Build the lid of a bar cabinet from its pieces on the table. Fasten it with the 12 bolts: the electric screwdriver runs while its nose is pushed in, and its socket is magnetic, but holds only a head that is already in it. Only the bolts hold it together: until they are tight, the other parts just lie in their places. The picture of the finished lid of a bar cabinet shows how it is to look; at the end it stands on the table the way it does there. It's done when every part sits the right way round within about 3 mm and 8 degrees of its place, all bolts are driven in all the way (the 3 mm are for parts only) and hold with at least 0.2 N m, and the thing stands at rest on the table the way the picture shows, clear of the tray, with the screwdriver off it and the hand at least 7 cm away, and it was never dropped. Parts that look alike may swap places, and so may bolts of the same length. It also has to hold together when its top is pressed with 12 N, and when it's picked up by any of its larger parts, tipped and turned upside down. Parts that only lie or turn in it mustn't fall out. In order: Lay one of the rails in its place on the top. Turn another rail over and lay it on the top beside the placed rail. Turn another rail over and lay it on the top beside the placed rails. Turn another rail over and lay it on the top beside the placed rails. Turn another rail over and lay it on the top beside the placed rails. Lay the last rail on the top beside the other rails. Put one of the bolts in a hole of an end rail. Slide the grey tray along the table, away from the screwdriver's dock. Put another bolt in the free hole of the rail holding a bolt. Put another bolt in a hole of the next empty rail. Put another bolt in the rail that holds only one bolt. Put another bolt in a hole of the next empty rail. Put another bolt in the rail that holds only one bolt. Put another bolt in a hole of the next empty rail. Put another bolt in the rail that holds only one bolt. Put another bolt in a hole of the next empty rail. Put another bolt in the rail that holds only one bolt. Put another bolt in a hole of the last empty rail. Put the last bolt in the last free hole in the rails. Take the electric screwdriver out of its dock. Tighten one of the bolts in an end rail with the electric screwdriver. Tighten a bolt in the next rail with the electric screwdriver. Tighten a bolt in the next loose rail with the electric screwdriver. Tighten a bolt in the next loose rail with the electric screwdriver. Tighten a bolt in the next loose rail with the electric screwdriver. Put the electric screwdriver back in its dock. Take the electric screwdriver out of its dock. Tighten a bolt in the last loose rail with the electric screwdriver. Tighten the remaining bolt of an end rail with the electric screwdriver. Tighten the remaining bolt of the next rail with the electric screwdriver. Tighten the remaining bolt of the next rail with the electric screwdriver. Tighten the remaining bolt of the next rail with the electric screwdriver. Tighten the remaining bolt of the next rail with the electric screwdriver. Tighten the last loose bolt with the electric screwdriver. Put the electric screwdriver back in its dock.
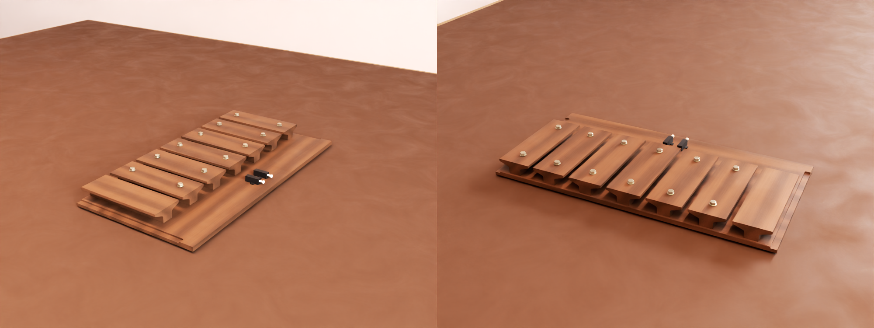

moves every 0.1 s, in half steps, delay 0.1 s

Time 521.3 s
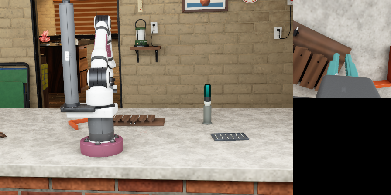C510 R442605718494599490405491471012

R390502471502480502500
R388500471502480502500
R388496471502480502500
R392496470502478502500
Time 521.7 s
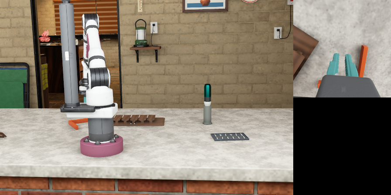C510 R422605713496600492409493459012

R397498471503478504500
R401500473503480504500
R397500475502480502500
R391502475502480502500
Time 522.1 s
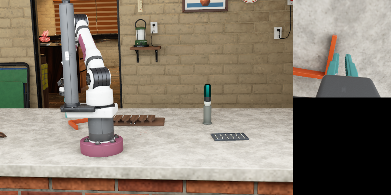C510 R398605706497600494417494444012

R389504473502480502500
R391502473502478502500
R395502472502480502500
R395504472503480504500
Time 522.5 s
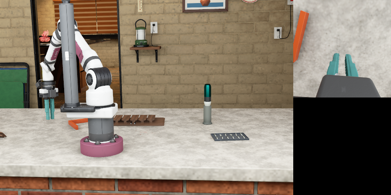C510 R378605701499600495425496434012

R395506474503480504500
R395506472502478502500
R395508472502478502500
R397510471503480504500
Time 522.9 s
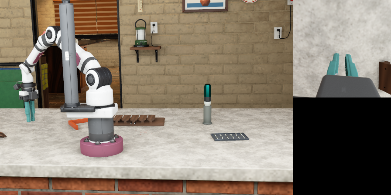C510 R353606695500600497438498422012

R403510472503482504500
R412508477502482502500
R425508480502484502500
R438512486503488504500
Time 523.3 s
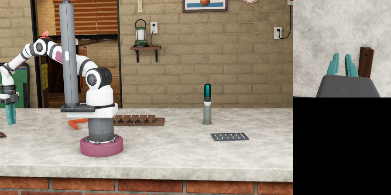C510 R334608689501600499449499414012

R453516489503492504500
R470522492
R482524491500498502500
R488520492
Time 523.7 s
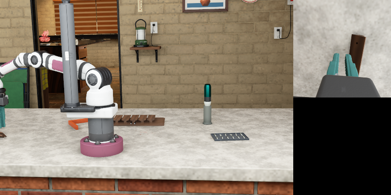C510 R326612687500600500453500412012

R490514492
R491508487
R491504483
R491500483
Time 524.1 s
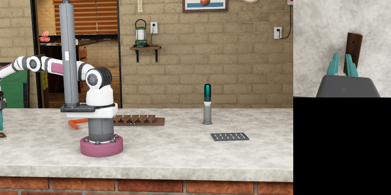C510 R324615685500600500453500412012

R493500483500500500508
R493502483
R493502485500500500520
R495500487
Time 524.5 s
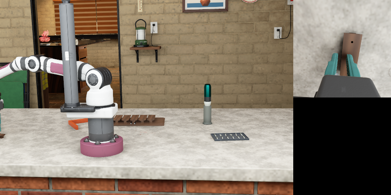C510 R323615681500600500453500412027

R496498489500500500514
R496498491
R496500493
R497500494
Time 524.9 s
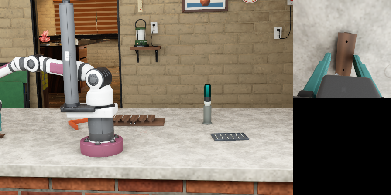C510 R322615679500600501453500412046

R497498496
hold
hold
hold
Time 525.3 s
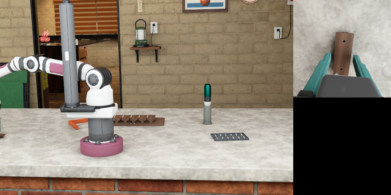C510 R321614678500600500453500412046

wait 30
R500502500
R502504498
R502506498
R500506498
hold
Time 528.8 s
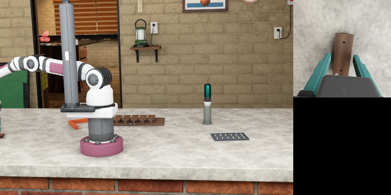C510 R322615678500600500453500412046

R498504500
hold
hold
hold
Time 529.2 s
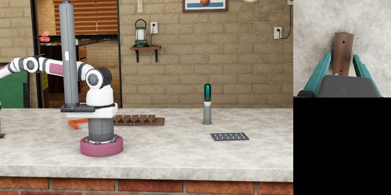C510 R321616678500600500453500412046

R500500500500500500486
hold
hold
hold
hold
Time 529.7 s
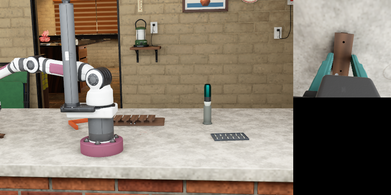C510 R321616678500600500453500412036

hold
R500500500500500500495
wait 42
R500498500
R500484500
R502472502
R513468504498502500500
R528470507498504500500
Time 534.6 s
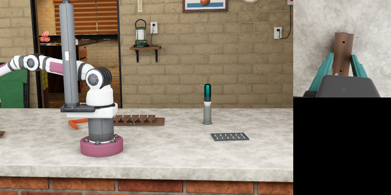C510 R322611678499600500452500412036

R545474512500508500500
R560478517500510500500
R574480524500514498500
R585484526498516498500
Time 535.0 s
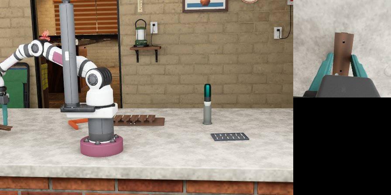C510 R334607682498600500446499416036

R593486527498516498500
R599488527500518498500
R602492529500518498500
R604494531500520498500
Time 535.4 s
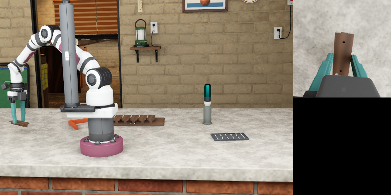C510 R354604687497600499436497423036

R606494532500520498500
R608494532498518498500
R606492530498518498500
R604494532500518498500
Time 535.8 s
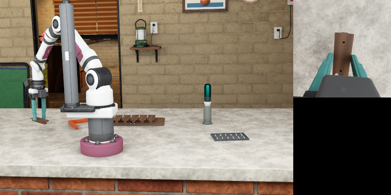C510 R376603693495600499426496433036

R602496533500518498500
R600498533500518498500
R605500534500520498500
R609500534500520498500
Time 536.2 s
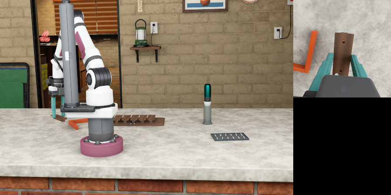C510 R397602700494600499418495444036

R609498536500518498500
R609496538500518498500
R607496536500518498500
R604498532500518498500
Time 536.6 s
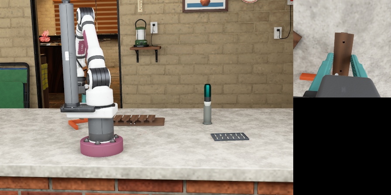C510 R420601707493600499411493455036

R606500532500520498500
R607502534500520498500
R607500534500518498500
R605498534500518498500
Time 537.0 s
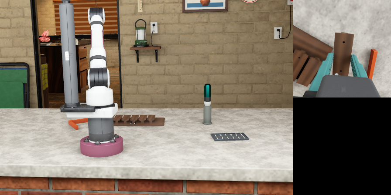C510 R439601713492600499406492467036

R603500535500518498500
R603502535500518498500
R605502534500520498500
R605504534500520498500
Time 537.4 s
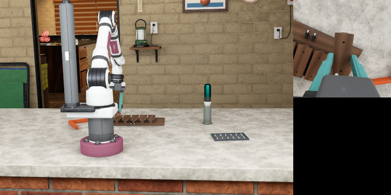C510 R463601721491600499402491482036

R606506532500518500500
R608506530500518500500
R610508529500518498500
R610512531500520498500
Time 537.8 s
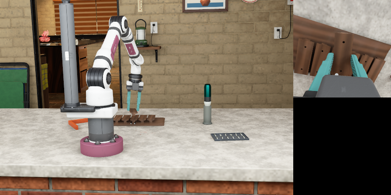C510 R482602726490599499401490493036

R609514536500520498500
R605514534502518498500
R593514529502516500500
R576514522502514500500
